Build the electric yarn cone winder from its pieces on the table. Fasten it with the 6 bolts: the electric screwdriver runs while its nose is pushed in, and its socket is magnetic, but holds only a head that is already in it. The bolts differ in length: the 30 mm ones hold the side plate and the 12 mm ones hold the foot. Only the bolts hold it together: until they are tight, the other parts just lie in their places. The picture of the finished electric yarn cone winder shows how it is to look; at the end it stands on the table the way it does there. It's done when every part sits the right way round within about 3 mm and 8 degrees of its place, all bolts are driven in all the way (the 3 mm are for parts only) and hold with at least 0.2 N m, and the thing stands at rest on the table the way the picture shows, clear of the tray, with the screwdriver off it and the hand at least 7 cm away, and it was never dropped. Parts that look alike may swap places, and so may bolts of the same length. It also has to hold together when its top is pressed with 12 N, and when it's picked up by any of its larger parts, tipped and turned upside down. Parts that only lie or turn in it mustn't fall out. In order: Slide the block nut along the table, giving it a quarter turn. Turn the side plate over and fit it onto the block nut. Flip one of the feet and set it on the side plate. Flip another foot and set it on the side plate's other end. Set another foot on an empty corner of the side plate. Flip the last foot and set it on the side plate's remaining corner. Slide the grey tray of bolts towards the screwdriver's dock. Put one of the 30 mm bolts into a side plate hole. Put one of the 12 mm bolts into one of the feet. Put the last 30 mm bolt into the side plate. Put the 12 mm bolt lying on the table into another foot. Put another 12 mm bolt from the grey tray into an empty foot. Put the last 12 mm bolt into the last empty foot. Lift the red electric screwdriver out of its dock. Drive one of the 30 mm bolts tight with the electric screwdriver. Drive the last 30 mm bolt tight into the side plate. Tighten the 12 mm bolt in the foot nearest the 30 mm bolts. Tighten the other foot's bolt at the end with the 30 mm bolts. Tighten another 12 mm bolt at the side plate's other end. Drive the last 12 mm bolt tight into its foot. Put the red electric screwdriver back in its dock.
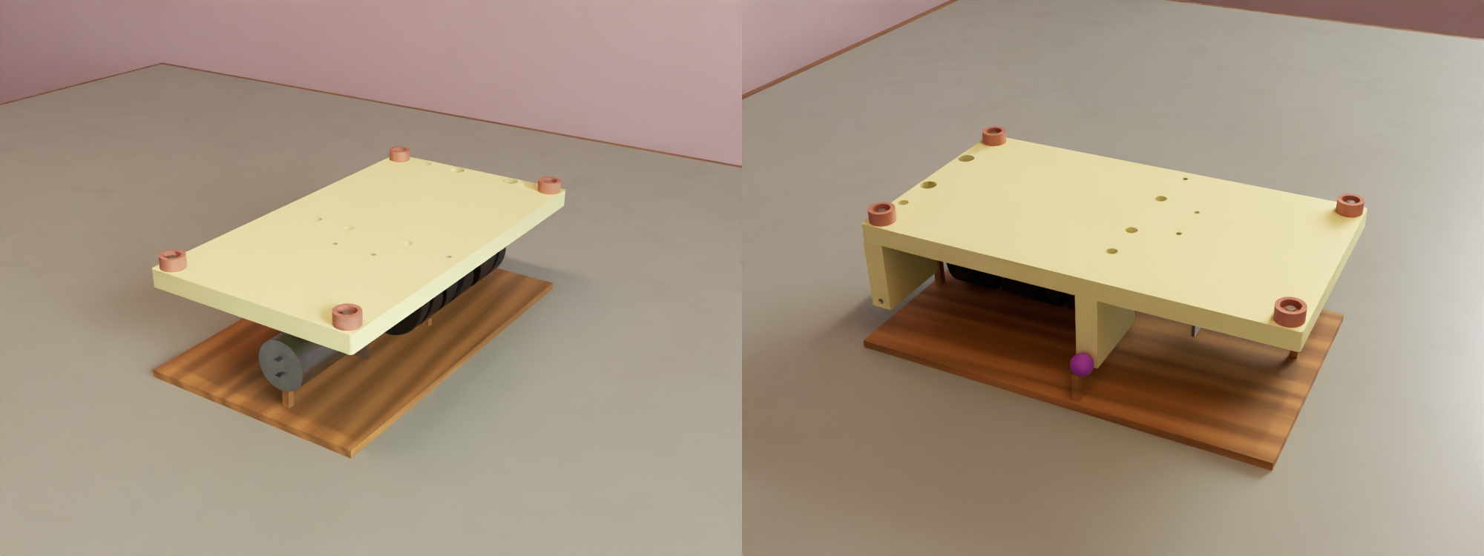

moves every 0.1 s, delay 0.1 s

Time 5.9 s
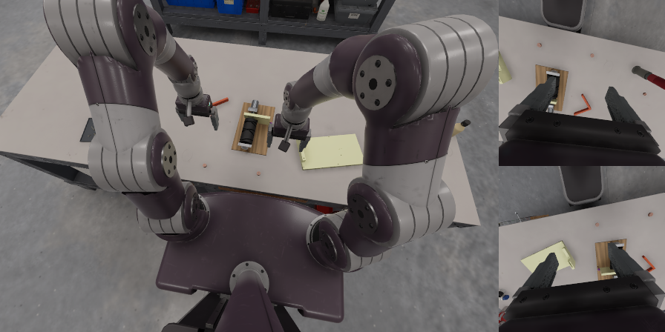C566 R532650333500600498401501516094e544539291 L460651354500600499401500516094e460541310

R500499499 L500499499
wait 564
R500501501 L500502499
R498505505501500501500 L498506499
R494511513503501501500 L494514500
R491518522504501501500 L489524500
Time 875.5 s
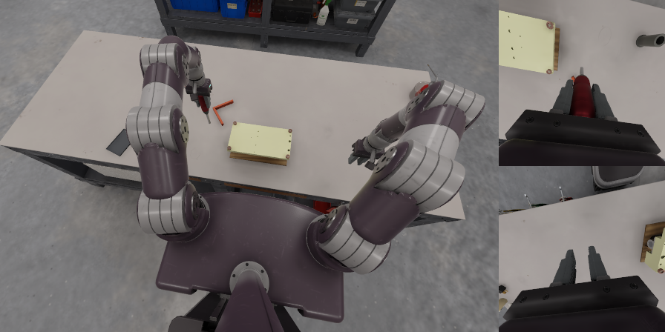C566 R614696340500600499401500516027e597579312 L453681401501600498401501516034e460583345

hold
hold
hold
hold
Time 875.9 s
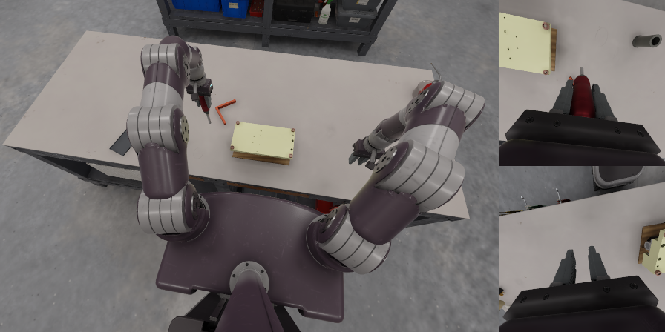C566 R612698340499600499401499516027e592580311 L452681401500600498401500516034e455584344

hold
hold
hold
hold
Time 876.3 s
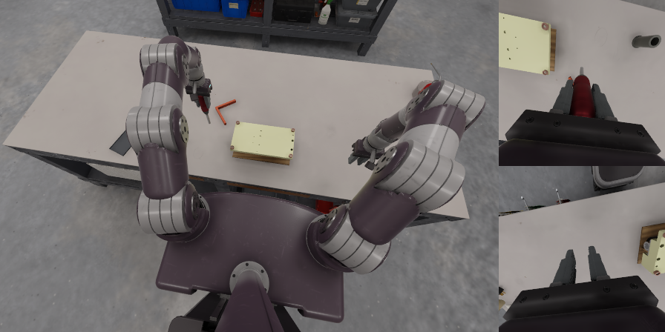C566 R613697340499600499401499516027e593579311 L452681401501600498401501516034e456583345

hold
hold
hold
hold
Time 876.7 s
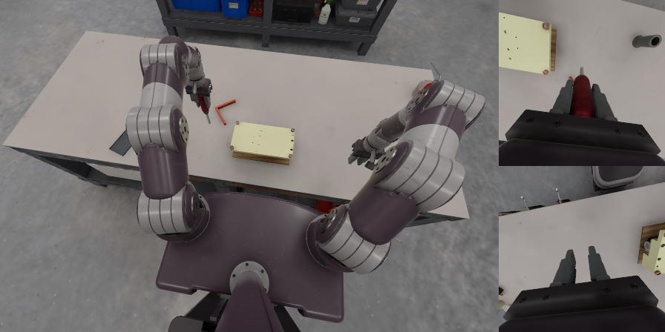C566 R612697340499600499401499516027e592579311 L452681401500600498401501516034e455583344

hold
hold
L501498498
L504498494
L510499489
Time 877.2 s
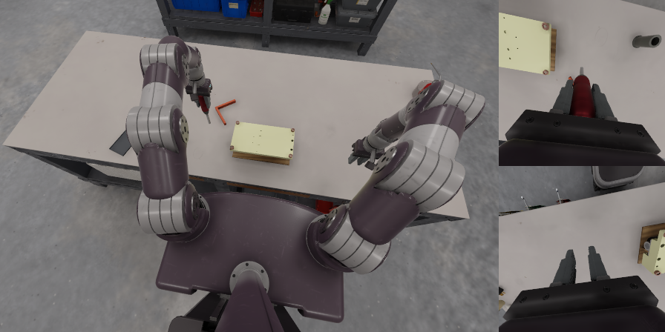C566 R612697340499600499401499516027e593579311 L452681401500600498401501516034e455583344

L517499482
L524499475
L530499470
L532500468
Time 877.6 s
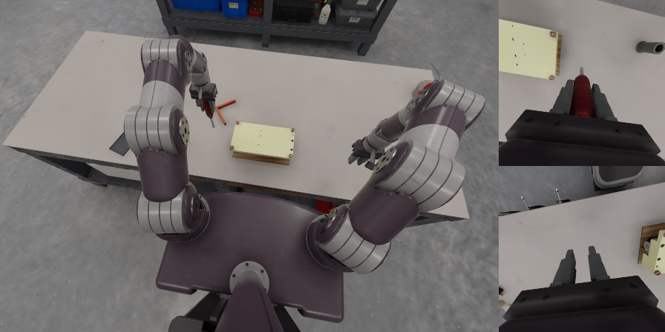C566 R612697340499600499401499516027e593579311 L460682392500600499401500516034e461576340

L531501467
L530501468
L528500470
L524500474
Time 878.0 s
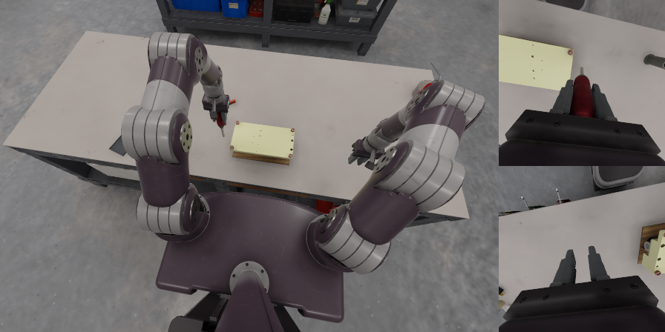C566 R612697340499600499401499516027e592579311 L472683381500600499401500516034e467572336

L516500481
L509500489
L504499495
hold
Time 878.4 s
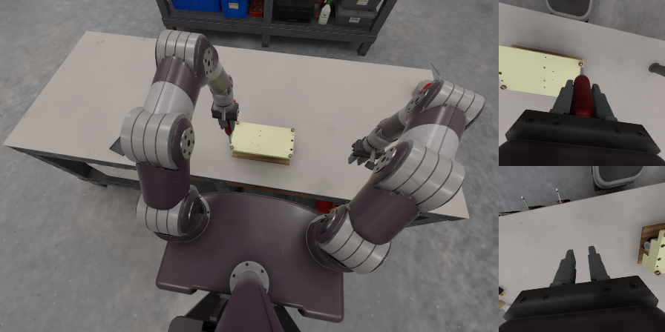C566 R612697340499600499401499516027e592579312 L480683373500600498401500516034e471570333

hold
hold
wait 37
L499501498
L500506496
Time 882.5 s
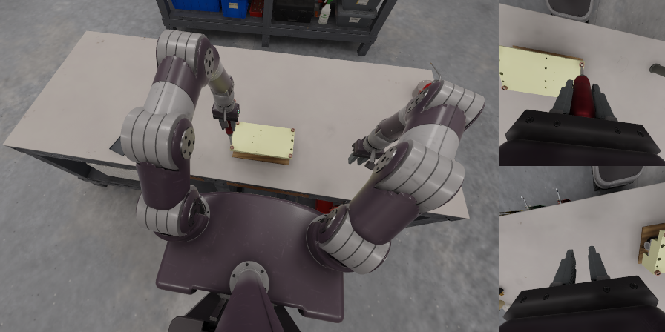C566 R612697340499600499401499516027e592579311 L480683373500600498401500516034e472570333

L500508495
L500507496
L499505497
L499504498
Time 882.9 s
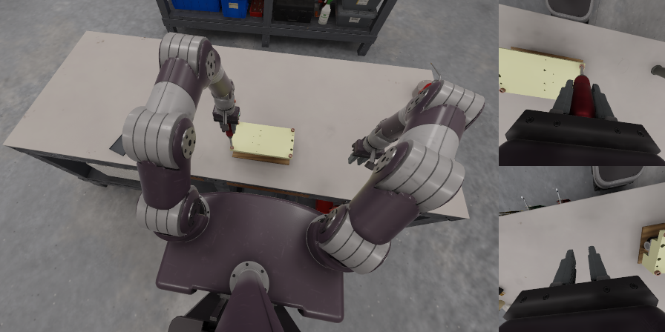C566 R612697340499600499401499516027e592579311 L480687372500600498401500516034e472572334

L499502499
hold
hold
hold
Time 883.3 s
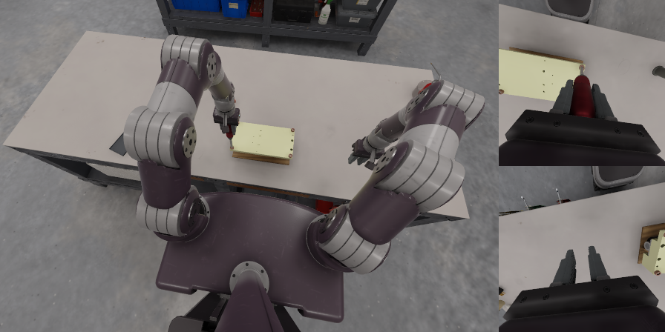C566 R612697340499600499401499516027e592579311 L480688371500600498401500516034e472573335

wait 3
L499500499
L499501499
L499501499
L500502499
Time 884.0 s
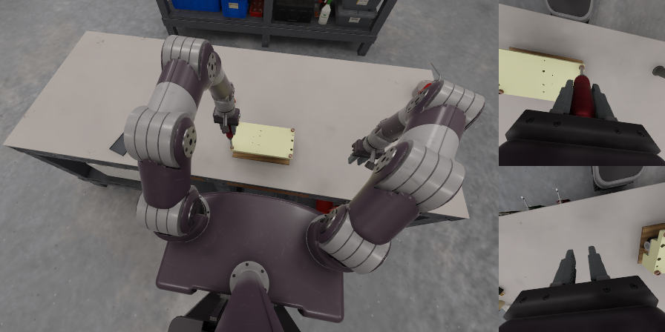C566 R612697340499600499401499516027e592579312 L480689372500600498401500516034e472573335

hold
hold
hold
L499502499
hold
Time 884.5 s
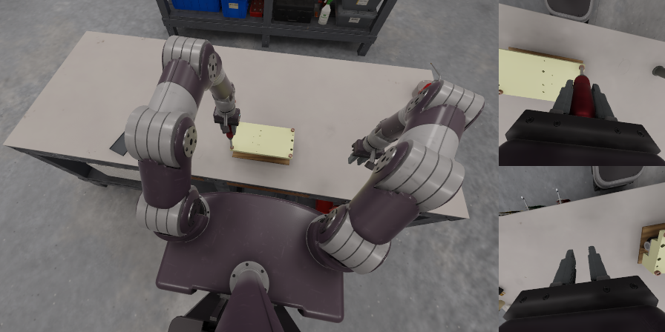C566 R612697340499600499401499516027e592579312 L480689372500600498401500516034e473573335

hold
L500502499
hold
hold
